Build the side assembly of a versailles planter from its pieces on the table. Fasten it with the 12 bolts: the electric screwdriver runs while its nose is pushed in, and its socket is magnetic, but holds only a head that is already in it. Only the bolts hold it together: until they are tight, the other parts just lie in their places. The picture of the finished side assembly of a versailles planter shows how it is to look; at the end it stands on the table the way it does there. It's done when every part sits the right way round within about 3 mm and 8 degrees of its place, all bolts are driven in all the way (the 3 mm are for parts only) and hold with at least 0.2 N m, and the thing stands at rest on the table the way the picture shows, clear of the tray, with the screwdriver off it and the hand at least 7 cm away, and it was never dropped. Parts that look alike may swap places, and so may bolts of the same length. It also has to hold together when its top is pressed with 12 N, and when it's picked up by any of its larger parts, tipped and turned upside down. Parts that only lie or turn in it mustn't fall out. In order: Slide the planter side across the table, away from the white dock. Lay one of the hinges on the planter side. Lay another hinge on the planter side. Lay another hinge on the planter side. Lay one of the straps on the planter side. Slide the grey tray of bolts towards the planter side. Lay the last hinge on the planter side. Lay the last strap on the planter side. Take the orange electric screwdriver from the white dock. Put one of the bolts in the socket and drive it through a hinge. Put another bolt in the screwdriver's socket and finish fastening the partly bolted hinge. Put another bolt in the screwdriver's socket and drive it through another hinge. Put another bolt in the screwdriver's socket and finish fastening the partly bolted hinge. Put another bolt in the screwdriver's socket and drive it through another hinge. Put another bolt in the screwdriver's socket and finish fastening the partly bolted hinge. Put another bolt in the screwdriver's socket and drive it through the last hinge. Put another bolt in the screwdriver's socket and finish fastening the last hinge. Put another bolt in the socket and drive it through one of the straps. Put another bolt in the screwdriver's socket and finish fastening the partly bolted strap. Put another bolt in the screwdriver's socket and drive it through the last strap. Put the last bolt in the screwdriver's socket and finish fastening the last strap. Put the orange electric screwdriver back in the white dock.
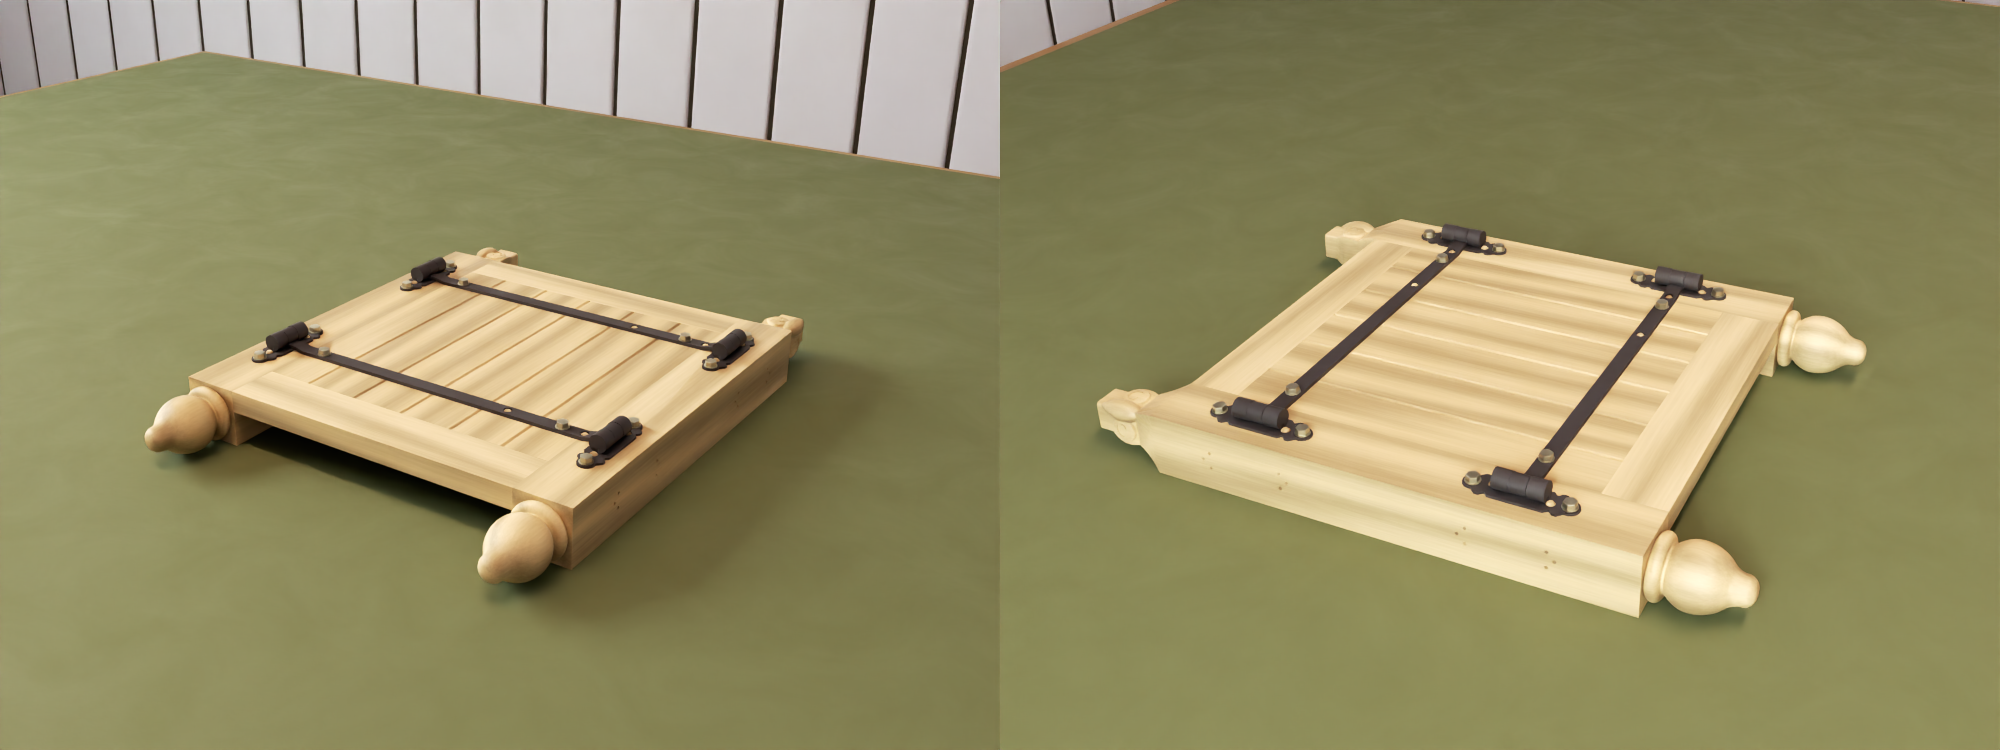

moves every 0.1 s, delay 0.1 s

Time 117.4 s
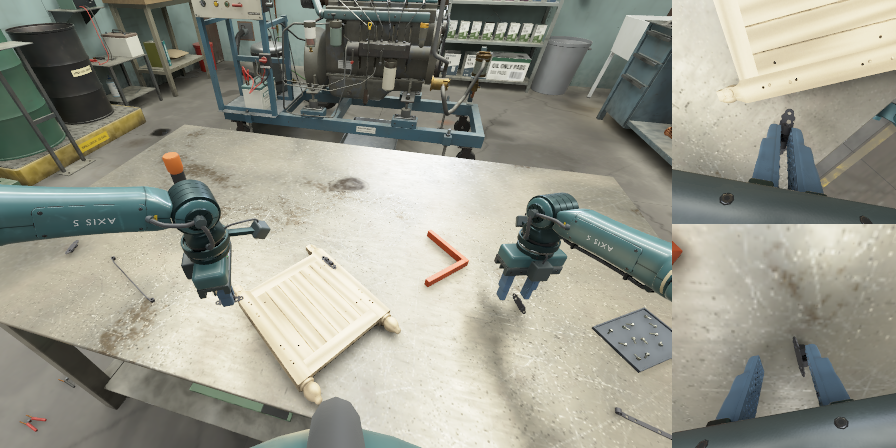C541 R597640351500599484600500504043e605567288 L448621337499600499523500403009e391540295 E500541

hold
R501500500500500500495
hold
hold
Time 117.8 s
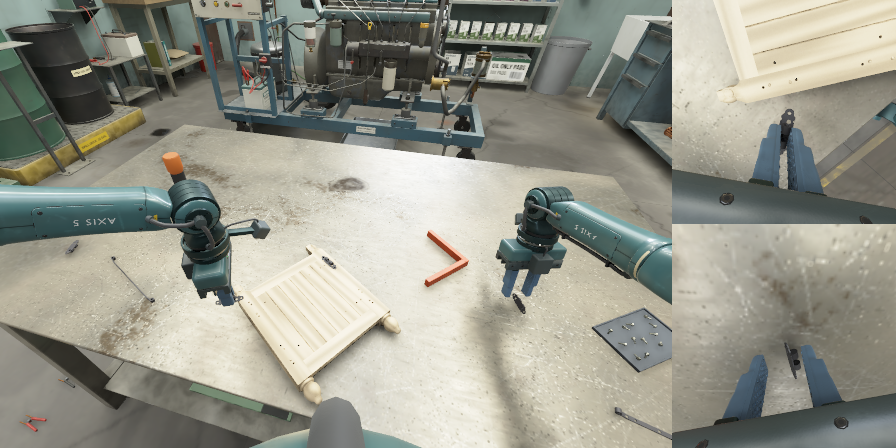C541 R598640352501598478600500504034e600566292 L448621337499600499523500403009e391540295 E500541

hold
hold
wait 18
R500500500500500500508
R498500498504500500500
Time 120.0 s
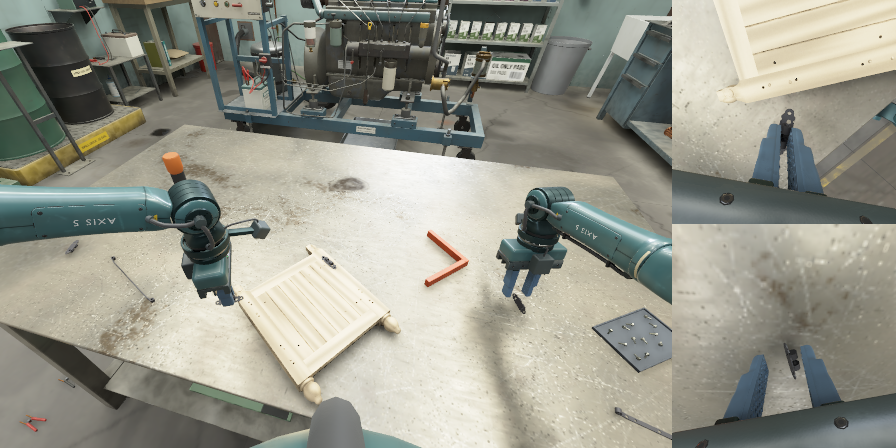C541 R599640352501598478600500504034e600566292 L448621337499600499523500403009e391540295 E500541

R495500494510500500510
R494501490513500500500
R492501490514500501500
R493505493510500501500
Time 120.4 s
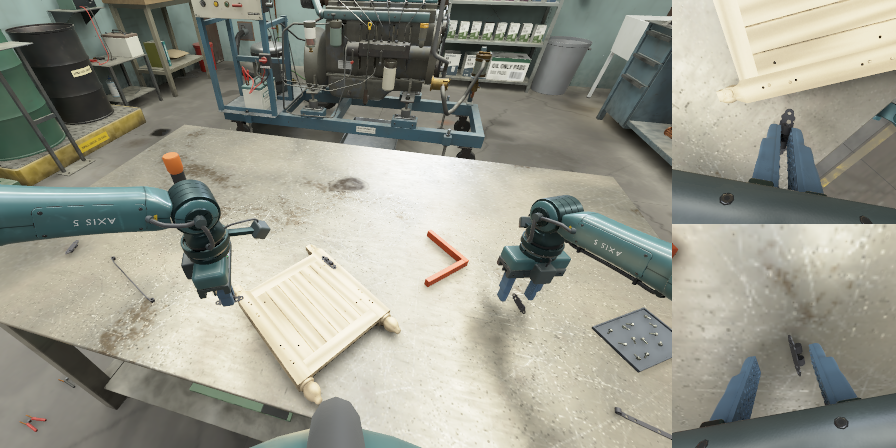C541 R597640350501600492600499504050e608566284 L448621337499600499523500403009e391540295 E500541

R496509496
R498508499501500501500
R500504500
R497502500
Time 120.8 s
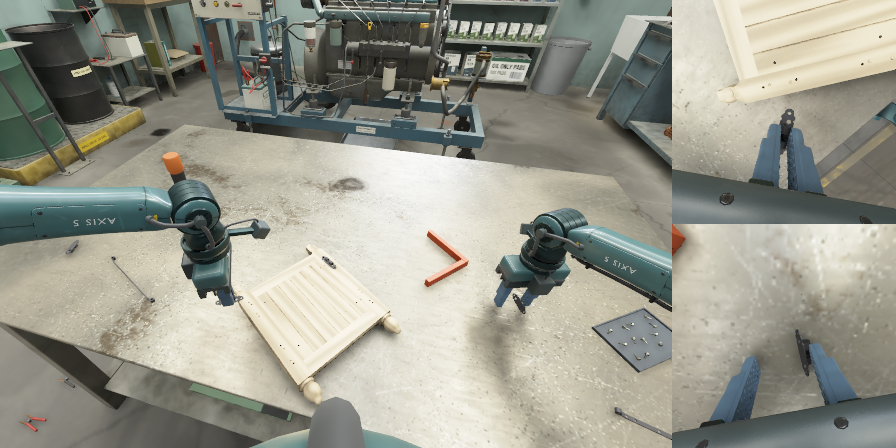C541 R595642348500600499600500504050e613567279 L448621337499600499523500403009e391540295 E500541

R493502500
R490501499
R489500499
R491498499
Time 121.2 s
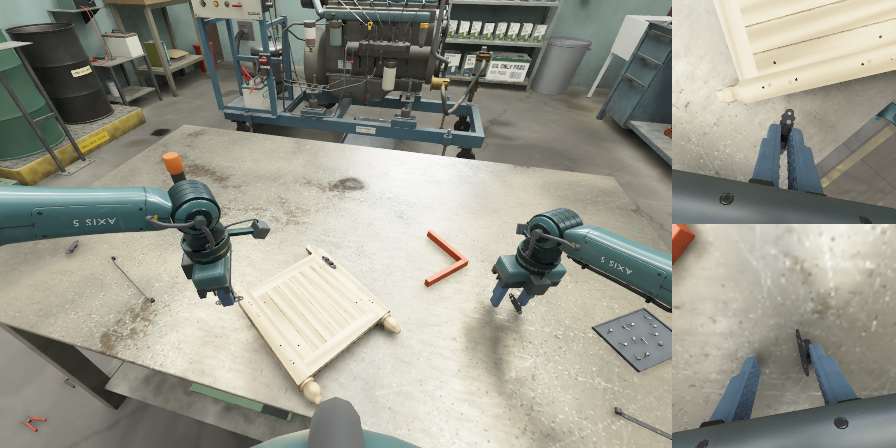C541 R593642348501600499600499504050e612567279 L448621337499600499523500403009e391540295 E500541

R493494500499500500496
R502494504495500500500
R513495510488500500496
R518497511486500500496
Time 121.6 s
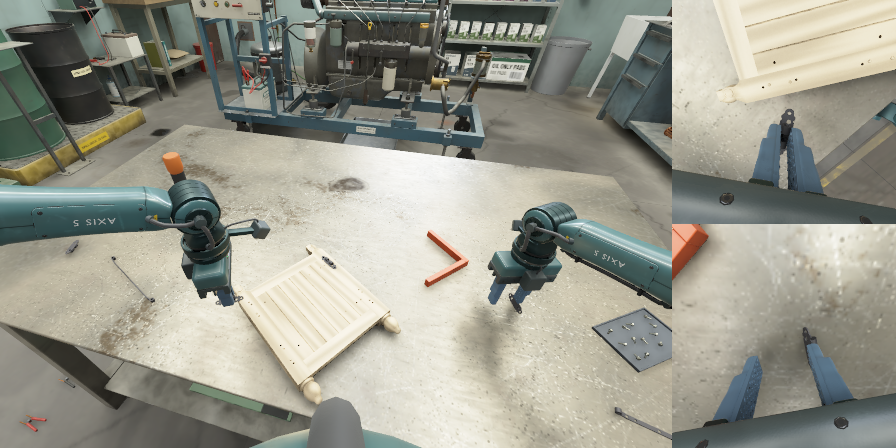C541 R592640349501600494600500504046e611567281 L448621337499600499523500403009e391540295 E500541

R515499509487500499500
R510500505492500499496
hold
R501500500500500500496
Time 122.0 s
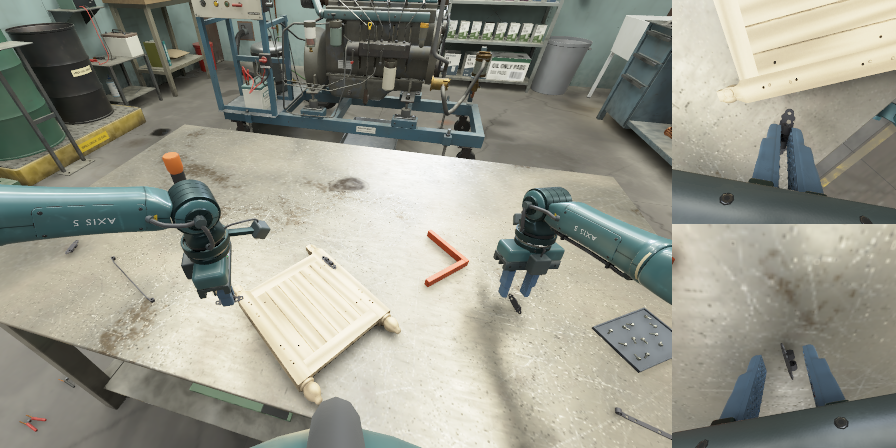C541 R597640352501598478600500504038e601566291 L448621337499600499523500403009e391540295 E500541

hold
hold
hold
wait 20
R499500499502500500508
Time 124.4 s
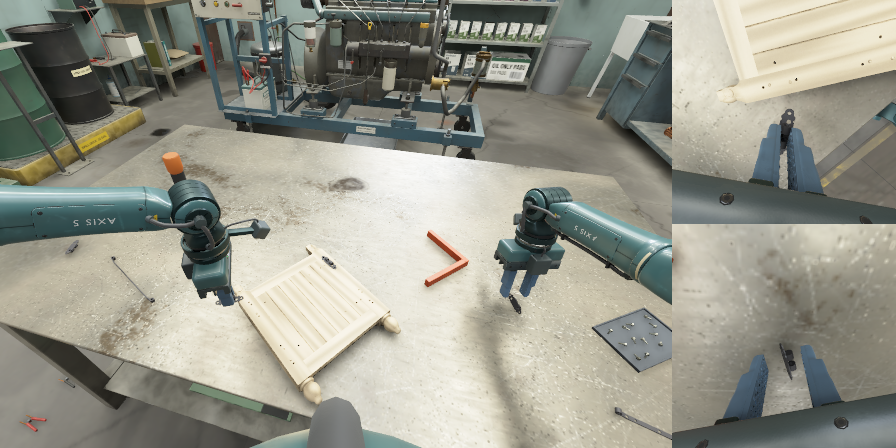C541 R597640352501598479600500504034e601566291 L448621337499600499523500403009e391540295 E500541

R495500495507500500500
R492500491512500500513
R491501490514500501500
R491504491512500501500
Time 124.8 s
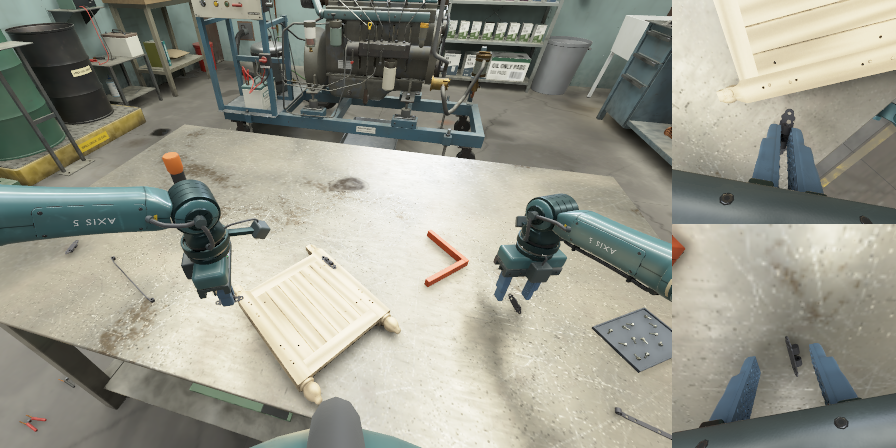C541 R595640350501600491600499504051e607566285 L448621337499600499523500403009e391540295 E500541

R494508495
R497509499
hold
R498502500
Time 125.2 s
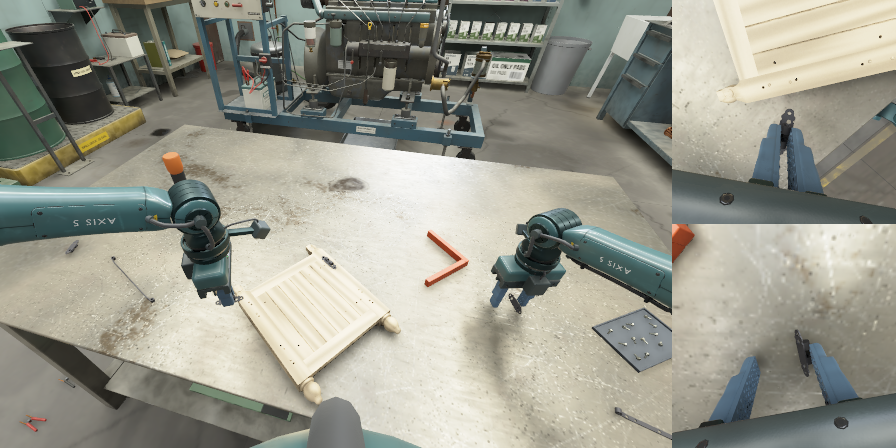C541 R593643348501600499600499504051e612567279 L448621337499600499523500403009e391540295 E500541

R494501499
R491500499
R490498500
R491497500
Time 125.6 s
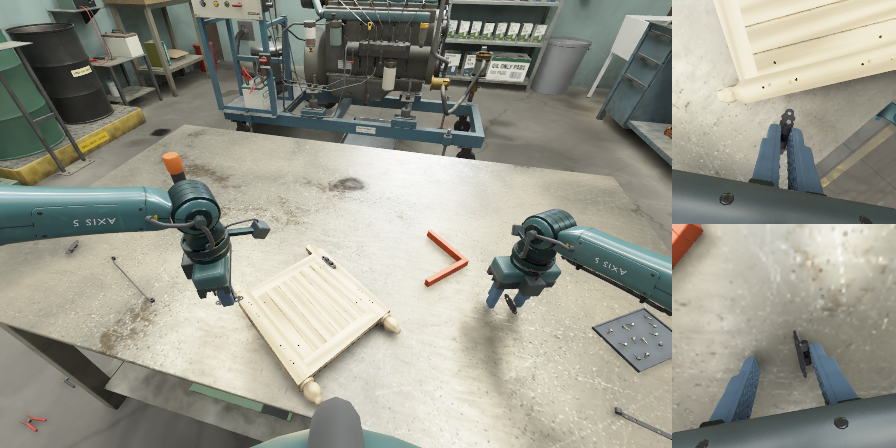C541 R590643348501600499600499504051e612568280 L448621337499600499523500403009e391540295 E500541

R493494500
R499493502498500500496
R510494507491500500500
R516497510486500500496
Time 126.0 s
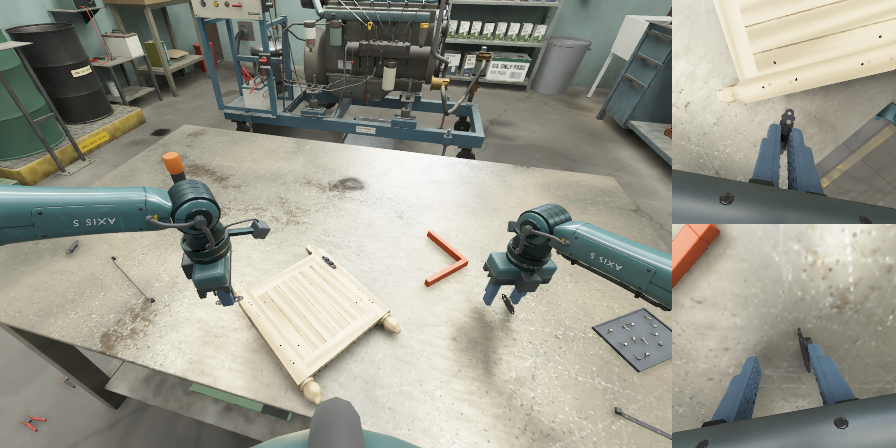C541 R589640349501600496600499504047e611567281 L448621337499600499523500403009e391540295 E500541

R515499510486500500496
R512500507490500499496
R506500504495500499496
R502500501499500499496
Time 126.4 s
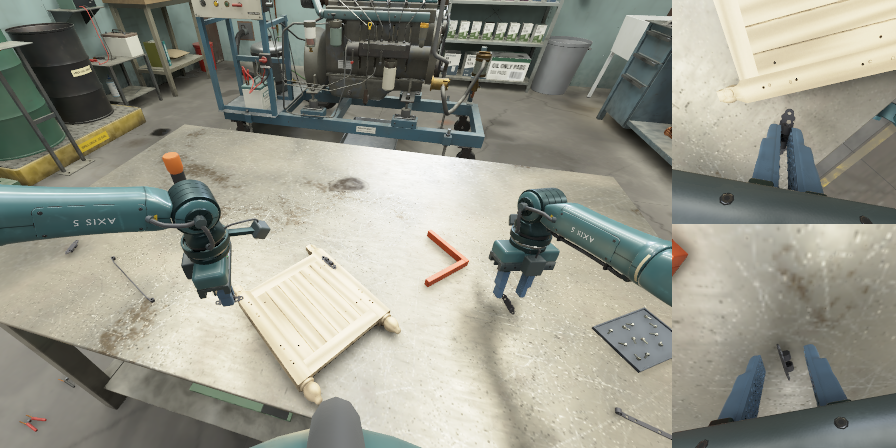C541 R595640352501598479600500504039e601567291 L448621337499600499523500403009e391540295 E500541

R501500500500500500496
hold
R500500500
hold
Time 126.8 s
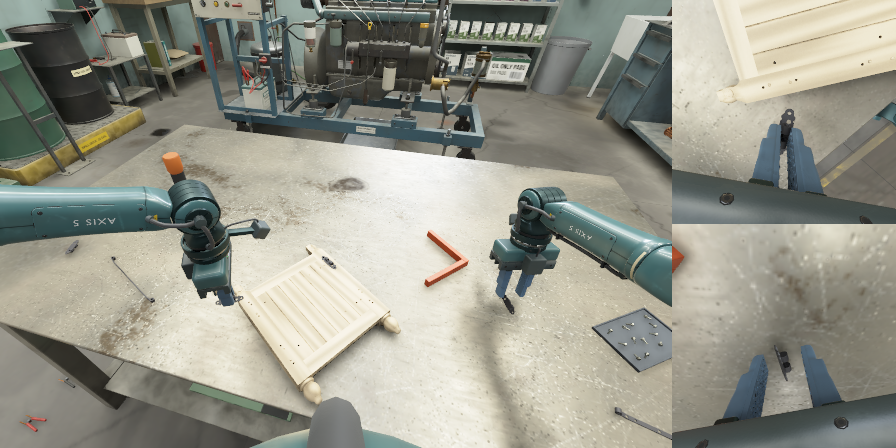C541 R595640352500598478600500504035e600567292 L448621337499600499523500403009e391540295 E500541

hold
hold
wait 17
R499500499502500500505
R496500497505500500500
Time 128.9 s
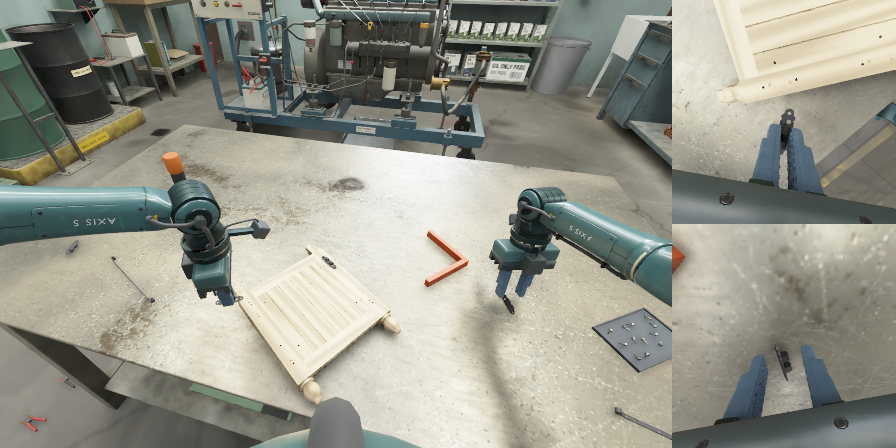C541 R595640352501598478600500504035e600567292 L448621337499600499523500403009e391540295 E500541

R493500494509500500513
R489499491512500500500
R488499490513500501500
R490503493509500501500
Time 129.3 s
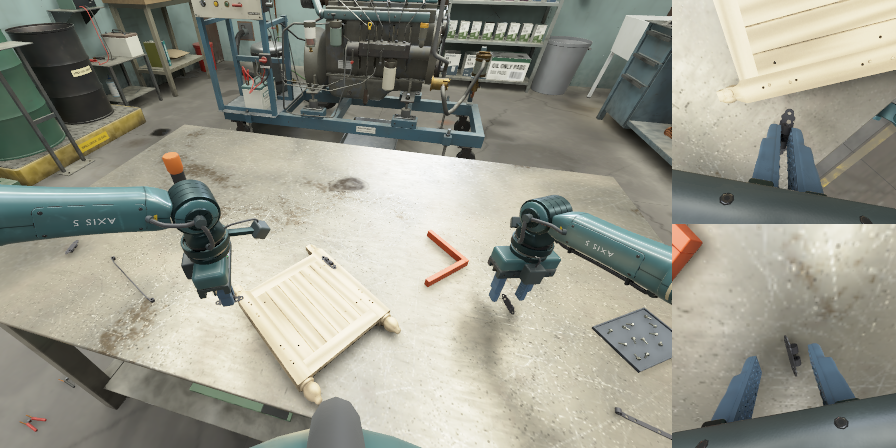C541 R591640349501600493600499504048e608567285 L448621337499600499523500403009e391540295 E500541

R494507496504500501500
R497509499
R499508500500500500505
hold
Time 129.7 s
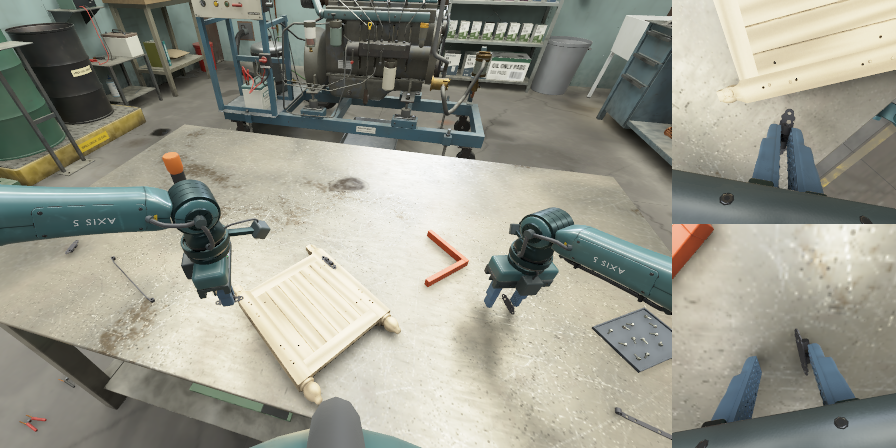C541 R589642348500600499600500504048e612567280 L448621337499600499523500403009e391540295 E500541

R498503500
R494502500500500501497
R491502500
R489502499
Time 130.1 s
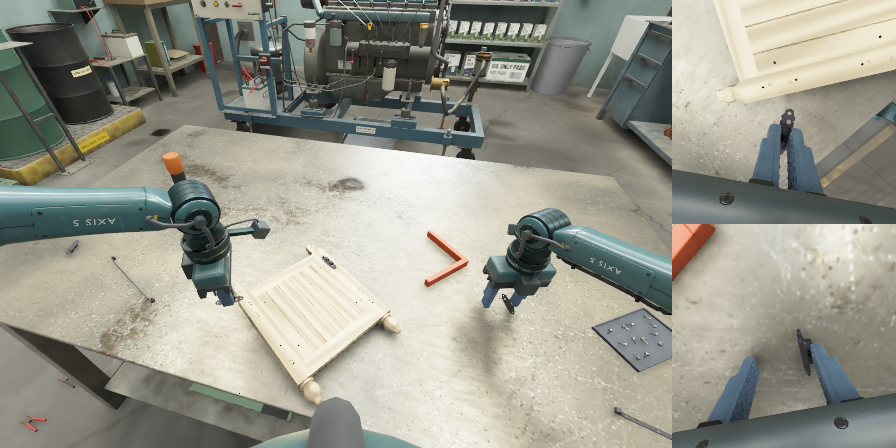C541 R588642348501600499600499504051e611568280 L448621337499600499523500403009e391540295 E500541

R489500499
R491496499
R496495502497500501496
R508495507491500500500
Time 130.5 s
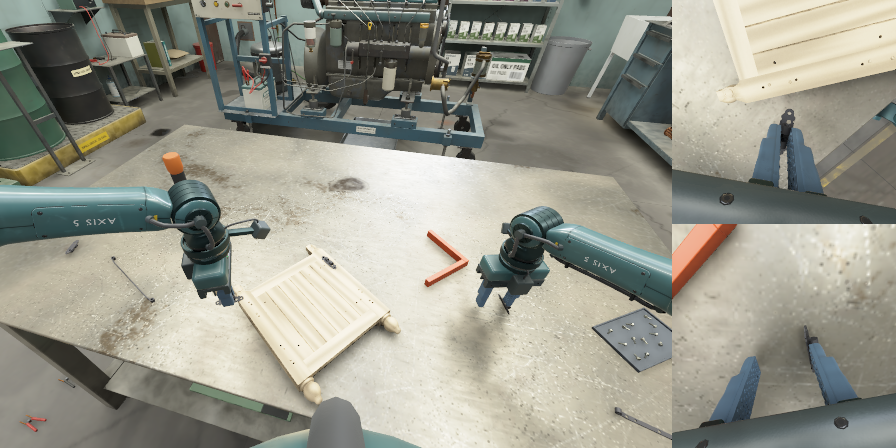C541 R584641348501600498600500504047e611568281 L448621337499600499523500403009e391540295 E500541

R515496511487500500496
R516498510486500499500
R512499507489500499496
R506500503
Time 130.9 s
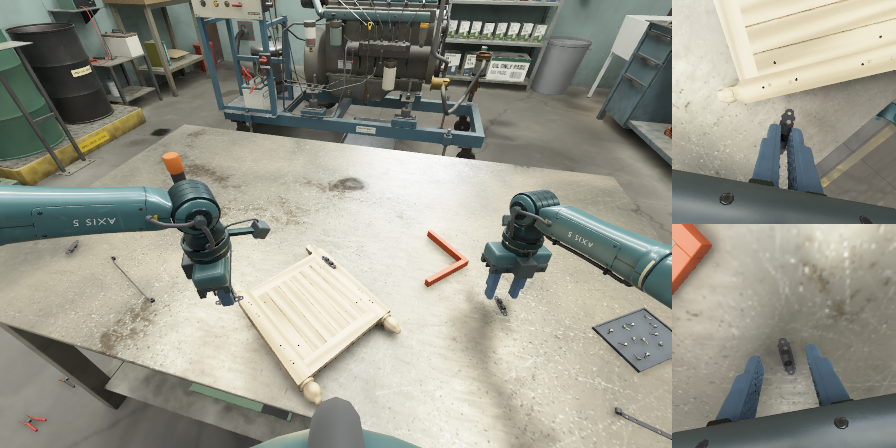C541 R590640352501598481600500504039e603567289 L448621337499600499523500403009e391540295 E500541

R502500501499500500495
hold
hold
R500500500
hold
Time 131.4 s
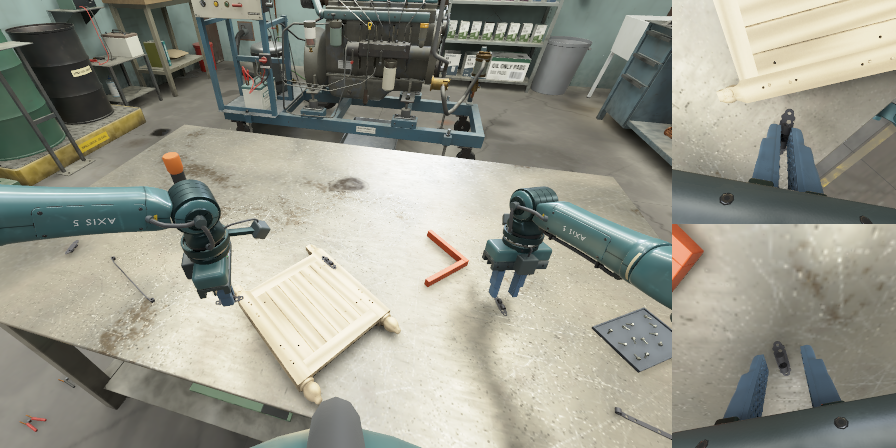C541 R591640352501598478600500504034e600567292 L448621337499600499523500403009e391540295 E500541

hold
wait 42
R500501499501500500496
R499502497505500500500
R499504494510500500500
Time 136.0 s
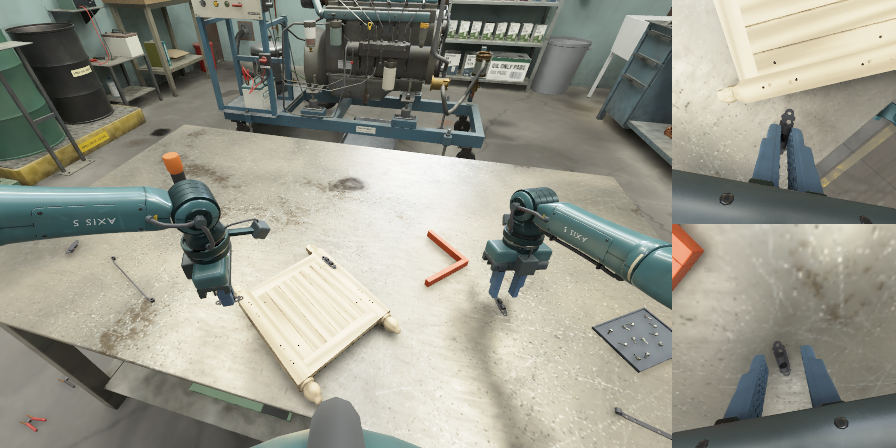C541 R591640352501598480600500504030e600567292 L448621337499600499523500403009e391540295 E500541

R498505492513500501496
R498505491513500501500
R498506494509500501496
R499506497504500501500
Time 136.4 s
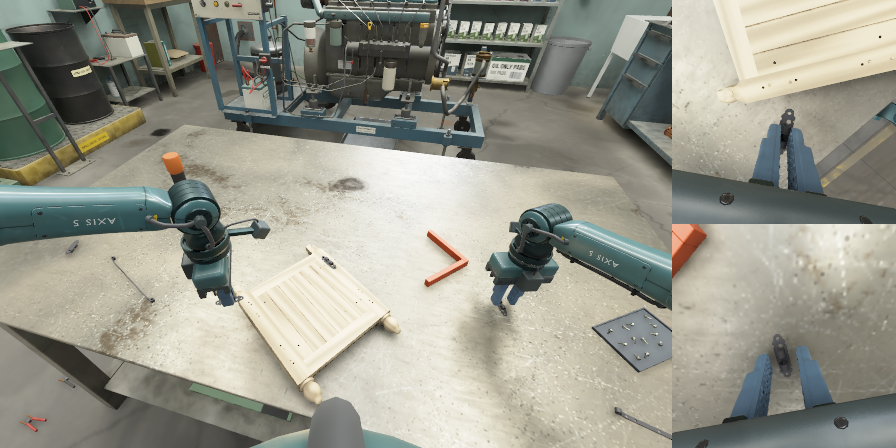C541 R590642349501600497600499504022e610567282 L448621337499600499523500403009e391540295 E500541

R500504499501500500497
hold
R500501500500500500500
R500500500500500500496
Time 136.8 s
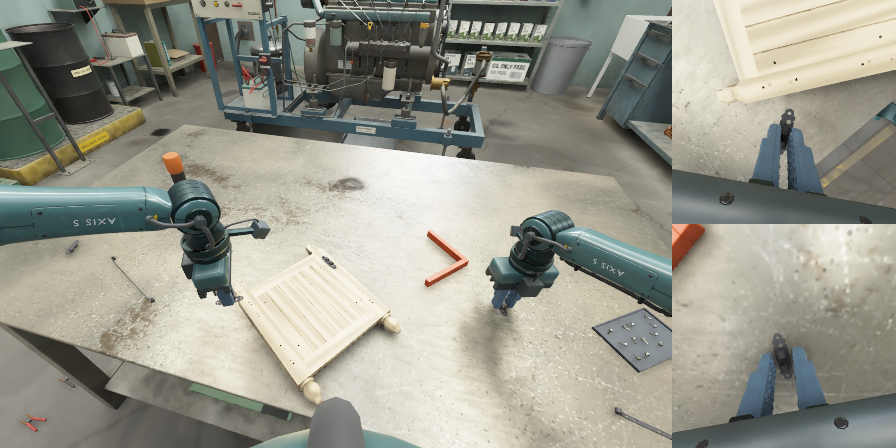C541 R590644348501600499600500504019e611568280 L448621337499600499523500403009e391540295 E500541

hold
R500500500500500500496
hold
R500500500500500500497
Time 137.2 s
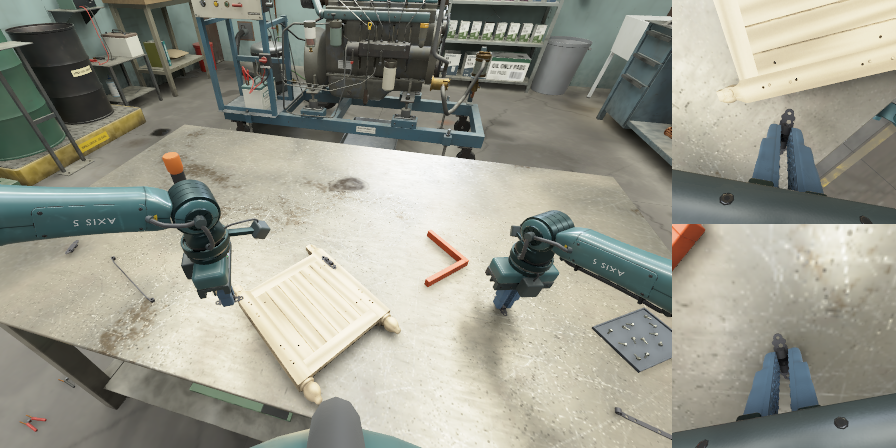C541 R590644348500600499600500504011e612568280 L448621337499600499523500403009e391540295 E500541

hold
hold
hold
R500500500500500500497
R500500500500500500506
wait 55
R499496500 L497500503
R497489500 L491500509
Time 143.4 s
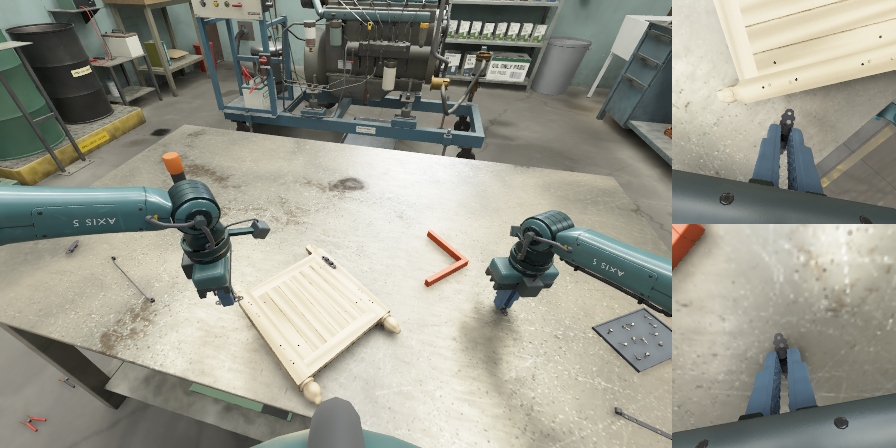C541 R590644348501600499600500504009e611568280 L448621337499600499523500403009e391540295 E500541

R493478501 L482500517
R489467502 L474500524
R486462502500496500500 L468500530
R483463502499489500500 L465500533
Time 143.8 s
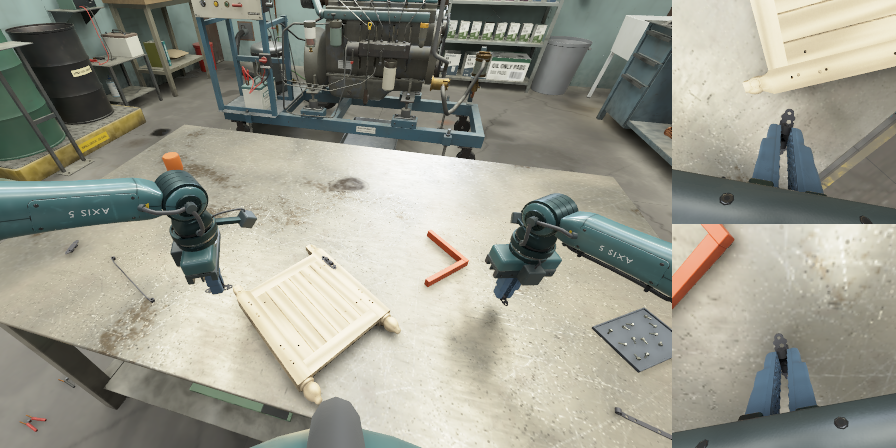C541 R587633349501600500600499504009e613565280 L439621345499600499523499403009e390541294 E500541

R478472503499478500500 L465500533
R474485503500464500500 L467500531
R472495503500455500500 L472500526
R471499504499452501500 L480499519
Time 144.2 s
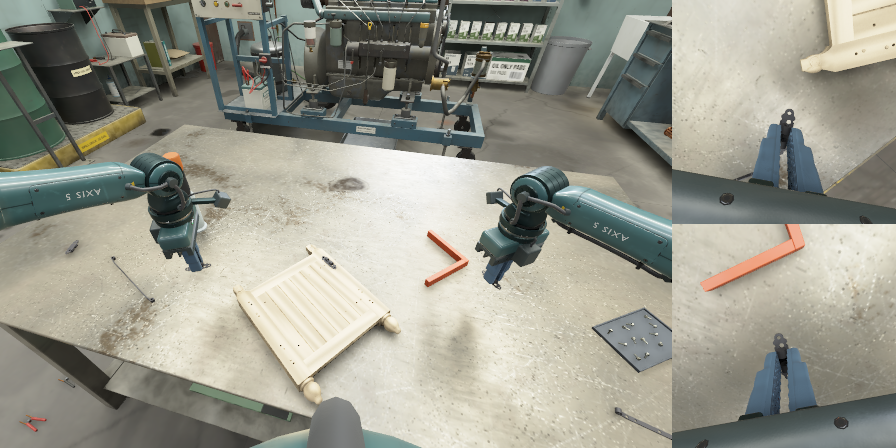C541 R577623350501600500590499544009e612561283 L425621359500600499523499403009e391543295 E500541

R471500504499452501500 L489499511
R471500503500451500500 L495500505
R470500503501451500500
R470500503500451500500
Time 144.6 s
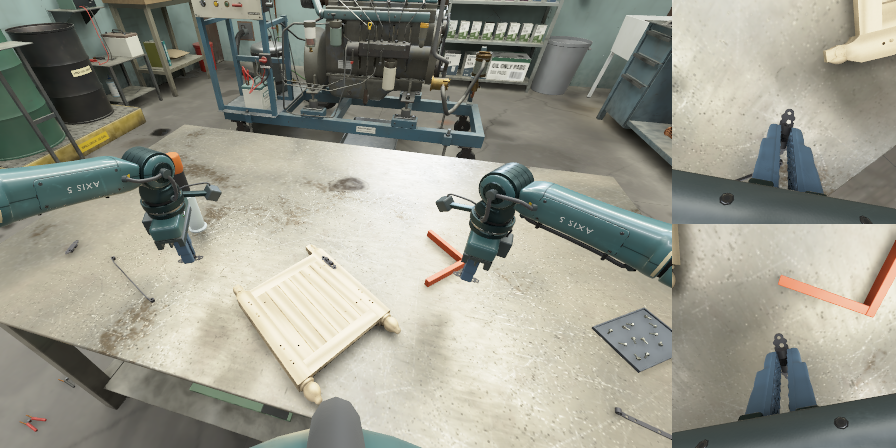C541 R566623352501600500547500588009e606561289 L420621363499600499523499403009e393544297 E500541

R470500503500451500500
R471500504500451500500
R471500503500451500500
R471500503500451501500
